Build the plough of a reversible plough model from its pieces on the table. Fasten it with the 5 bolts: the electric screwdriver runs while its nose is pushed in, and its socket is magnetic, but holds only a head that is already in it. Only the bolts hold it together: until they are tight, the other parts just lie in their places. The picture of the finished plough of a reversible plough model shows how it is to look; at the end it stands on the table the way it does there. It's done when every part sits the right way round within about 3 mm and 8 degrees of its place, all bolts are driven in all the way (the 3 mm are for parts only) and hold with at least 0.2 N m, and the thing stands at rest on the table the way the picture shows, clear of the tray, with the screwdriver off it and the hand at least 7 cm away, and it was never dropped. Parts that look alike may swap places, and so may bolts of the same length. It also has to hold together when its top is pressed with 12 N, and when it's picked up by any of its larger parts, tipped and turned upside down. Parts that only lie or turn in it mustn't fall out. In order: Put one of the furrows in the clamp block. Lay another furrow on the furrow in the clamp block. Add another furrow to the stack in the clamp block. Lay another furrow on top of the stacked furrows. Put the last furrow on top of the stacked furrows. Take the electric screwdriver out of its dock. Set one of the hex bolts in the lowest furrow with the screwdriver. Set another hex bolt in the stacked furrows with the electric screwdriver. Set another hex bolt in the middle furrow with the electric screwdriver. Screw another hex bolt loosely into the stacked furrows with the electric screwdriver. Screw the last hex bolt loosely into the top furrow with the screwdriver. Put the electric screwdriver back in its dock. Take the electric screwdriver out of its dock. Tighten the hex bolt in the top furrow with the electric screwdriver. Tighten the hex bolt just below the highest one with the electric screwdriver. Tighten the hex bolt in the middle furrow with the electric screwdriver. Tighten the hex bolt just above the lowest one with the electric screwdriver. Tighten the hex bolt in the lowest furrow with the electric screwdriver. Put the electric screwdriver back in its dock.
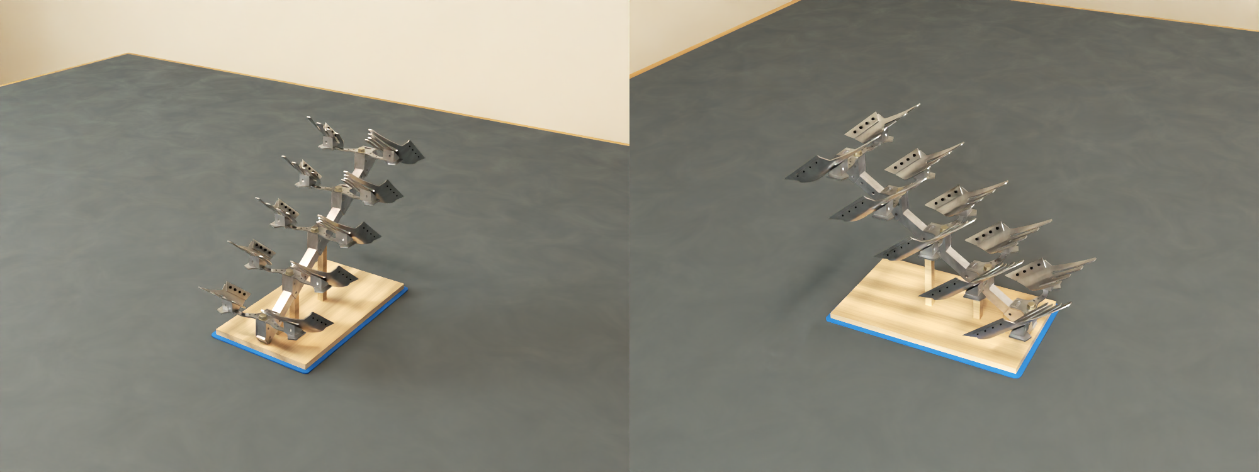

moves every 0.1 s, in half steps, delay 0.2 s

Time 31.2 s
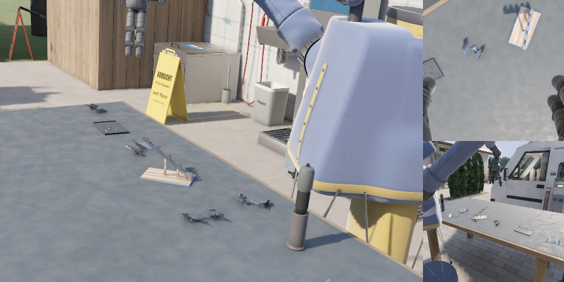C519 R453571668500600500505500400152t500408677i515590678m485590678e511483760

R503498498
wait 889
Re491494505
hold
Re488492507
R502502499
Re488490507
Re488488507
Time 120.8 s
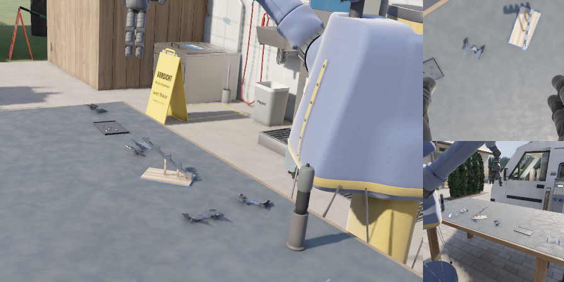C519 R452571668500600500505500400152t500408677i515590678m485590678e510481761

Re486484508
Re486490508
Re486488508
Re485486507
Re485484507
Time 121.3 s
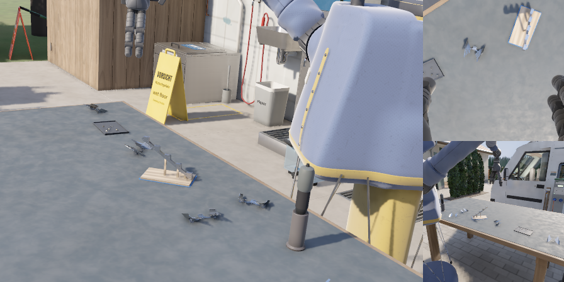C519 R452571668500600500505500400152t500408677i515590678m485590678e507476762

Re485484507
Re484484508
Re484484508
Re484484508
Re484484508
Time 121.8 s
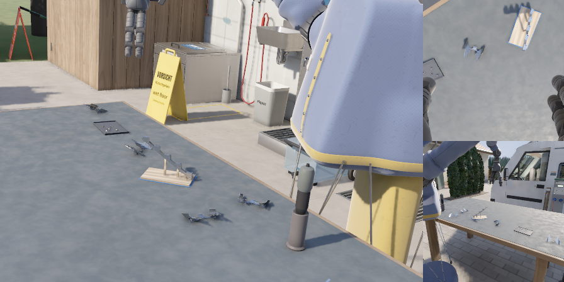C519 R452571668500600500505500400152t500408677i515590678m485590678e503470763

Re484482505
Re484482505
Re484482505
Re483482506
Re484482505
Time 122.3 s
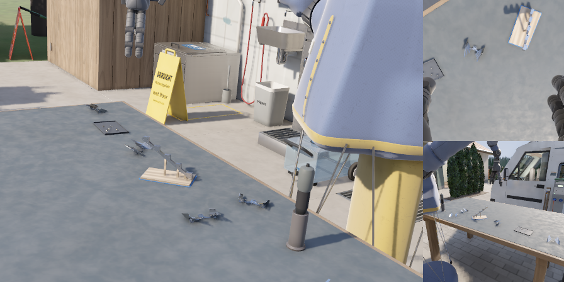C519 R452571668500600500505500400152t500408677i515590678m485590678e499464764

Re483482503
Re483482503
Re483484503
Re483484503
Re486484504
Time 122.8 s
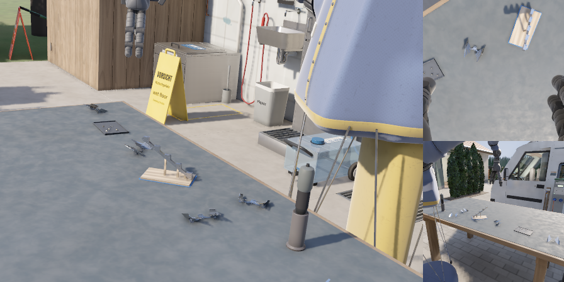C519 R452571668500600500505500400152t500408677i515590678m485590678e495458764

Re486486504
Re488488503
Re488488503
Re488488503
R503496498
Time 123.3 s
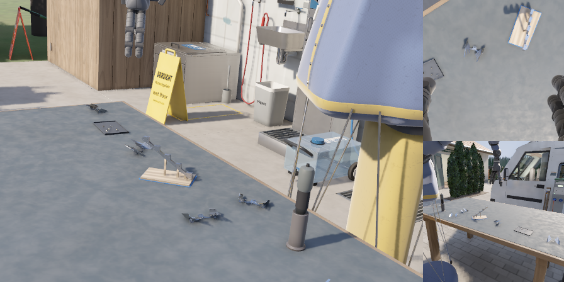C519 R452571668500600500505500400152t500408677i515590678m485590678e491453764

Re491490501
hold
R502494496e489488502
hold
Re489490502
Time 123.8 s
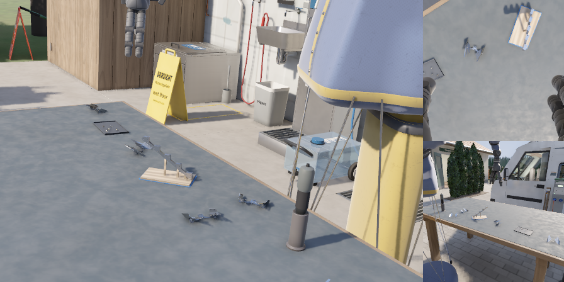C519 R453572668500600500505500400152t500408677i515590678m485590678e489449763

hold
Re492494502
R503498498
hold
hold
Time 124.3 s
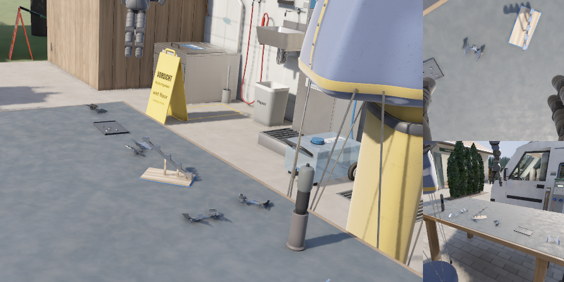C519 R452571668500600500505500400152t500408677i515590678m485590678e488447763

hold
hold
hold
hold
hold
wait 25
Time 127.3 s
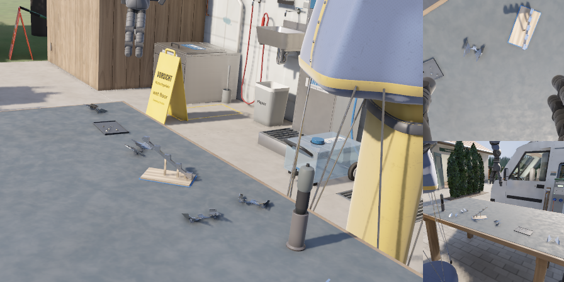C519 R452571668500600500505500400152t500408677i515590678m485590678e488447763

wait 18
Rt500501500i500499500m500499500
R503502501500492500500t500510500i500490500m500490500
R505508504501482502500t500512500i500488500m500488500
R505518509501468502500t500511499i500489499m500489499
R506526510499454503500t500508499i500490499m500490499
R506532513499444503500t500507500i500489500m500489500e500512512
R505536516500436504500t500506500i500488500m500488500
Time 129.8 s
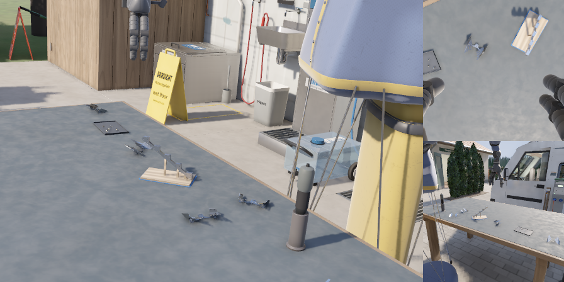C519 R453576670499600500534500406127t500424676i515573678m485573678e488449764

R506540517502434503500t500506500i500495500m500495500
R509540518502434503500t500507500i500495500m500495500e501514509
R508540516502434503500i500499500m500499500
R508538516502434503500t500502501i500493500m500493500
R505540516502434503500t500511501i500487500m500487500e500516512
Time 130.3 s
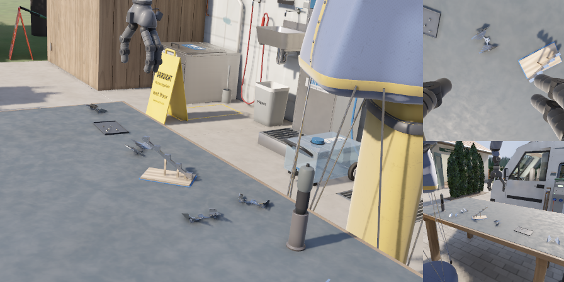C519 R454587675497600500580503440109t500433677i515564678m485564678e488451766

R506540517502434503500t500519500i500483500m500483500
R505538516503432505500t500499499i500504500m500504500e498540524
R506538517503432505500t500494499e497552530
R506540517505434504500e498550527
R506540517505434504500e500558531
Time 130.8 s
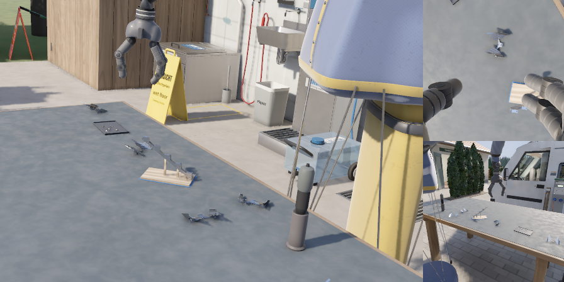C519 R455599680494600500600506500097t500439677i515558678m485558678e487459770

R508540516505434504500
R507538515505434504500e501554529
R507538515505434504500e504558530
R507540519507434503500
R506540517508434505500
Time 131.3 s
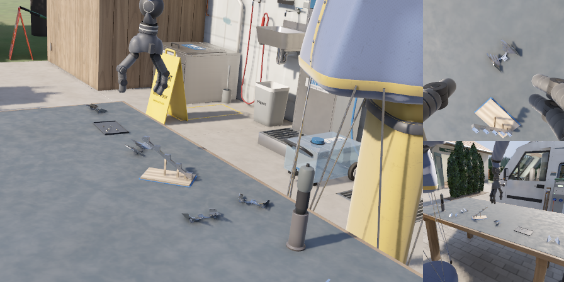C519 R456612686491600500576507565103t500437677i515562678m485562678e487472777

R505540516506434506500e507544524
R507556515505440504500e505566527
R505578516507448503500
R503582510504462502500
R502576503501482502500
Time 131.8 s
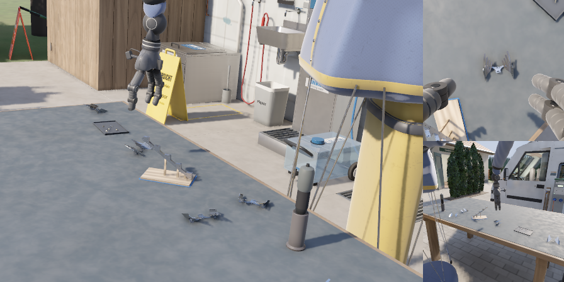C519 R456626690489599500532504595103t500437677i515562678m485562678e487484780

R500554500501494502500e500552504
R503538498e506556513
R504520500
hold
hold
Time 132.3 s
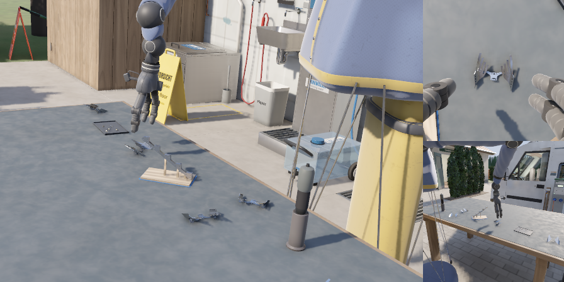C519 R456640691489599500524503597103t500437677i515562678m485562678e487497781

hold
hold
hold
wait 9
R501500497
R502510496
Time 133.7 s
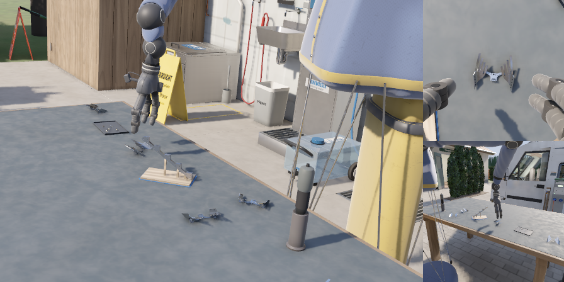C519 R457640691489599500524503597103t500437677i515562678m485562678e487497781

R503522498
R502538496
R502548496499502503500
R503548498
R501538497
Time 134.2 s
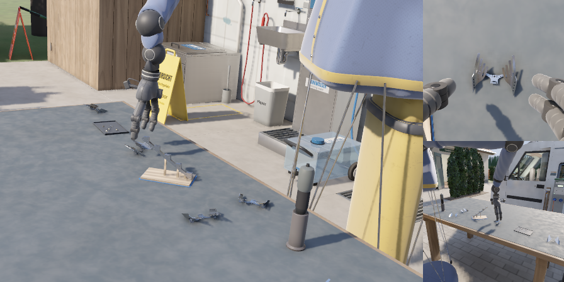C519 R457649690488599500524503597103t500437677i515562678m485562678e486503779

R502530496
R503524498
R503520498e500512496
R502516499
R502508499
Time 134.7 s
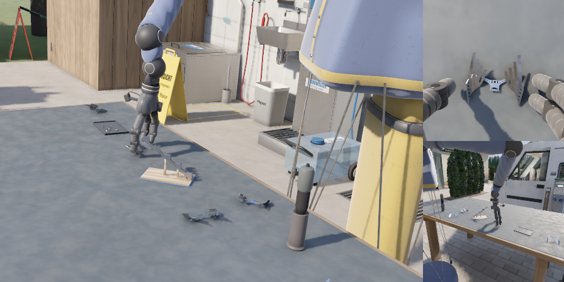C519 R457658690488599500525503597103t500437677i515562678m485562678e485509777

hold
hold
Rt500506500i500496500m500496500
Rt500514500i500488500m500488500
Ri500488500m500488500
Rt500507500i500488500m500488500
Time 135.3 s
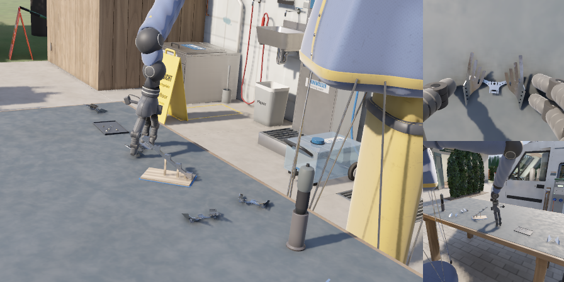C519 R457660690488599500525504597098t500440677i515560678m485560678e485510777

R502498499t500497500i500495500m500499500
Rt500494500i500498500m500498500
Rt500504500i500495500m500493500
Rt500517498i500484498m500483498
Rt500520498i500483498m500482498
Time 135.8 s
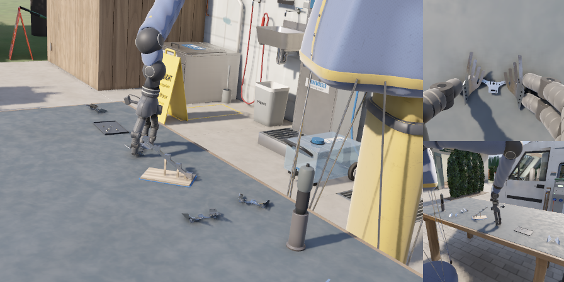C519 R457660690488599499525504597083t500444677i515549678m485551678e485510777

Rt500521497i500483497m500481497
Rt500519498i500485498m500483498
Rt500517498i500486498m500484498
Rt500516498i500487498m500485498
Ri500488499m500486499
Rt500515499
Rt500514499i500489499m500487499
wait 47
Rt500516498i500488498m500486498
R501484497t500521497i500484497m500482497
R501468497
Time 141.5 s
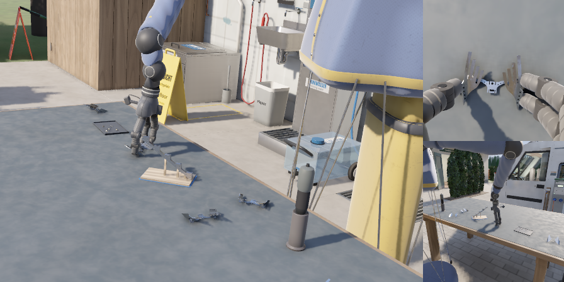C519 R457659690488599500525504597077t500447677i515545678m485548678e485510777

R502454499
R503444501i500484498
R502426499
R501410497e506444513
R504400495501506497500
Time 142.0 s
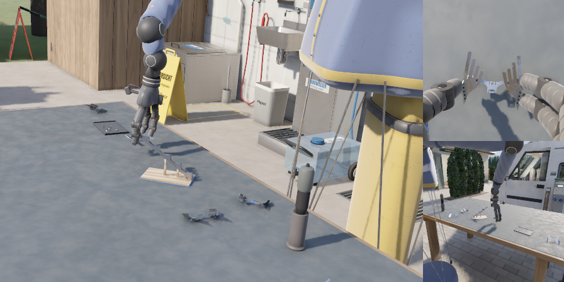C519 R457644690487599499525504597077t500447677i515545678m485547678e487502781

R508398490500514496500
R517414478499532494500t500521497
R526444466497552490500e491478485
R530470456494562487500
R531488455496566486500
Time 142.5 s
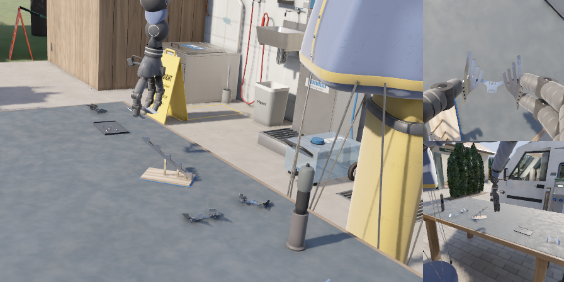C519 R460624686491600499547505588077t500447677i515545678m485547678e487489781

R531496455497566488500
R532498457499564487500e482516471
R531496455500564488500
R532496457500566488500
R532496457502566487500
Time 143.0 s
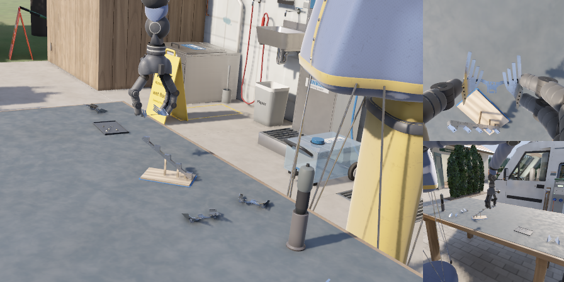C519 R469622673502600499593498537077t500447677i515545678m485547678e482493773

R532498457503564486500e484520470
R530498456504564488500
R531498455507564489500
R533502459507564489500
R531498458507564489500e487506471
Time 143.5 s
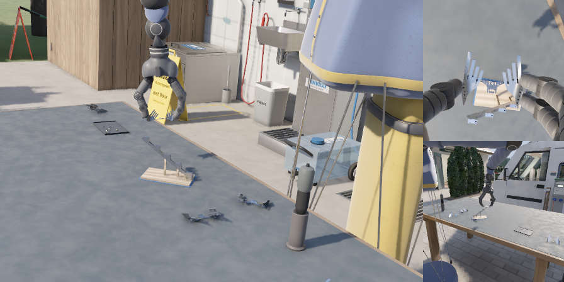C519 R477623663512599498598488482077t500447677i515545678m485547678e477499764

R532498457509564488500e482484459
R531496455511564487500
R531498455512564486500e489518470
R531500458513562487500
R531496458514562489500e489510470
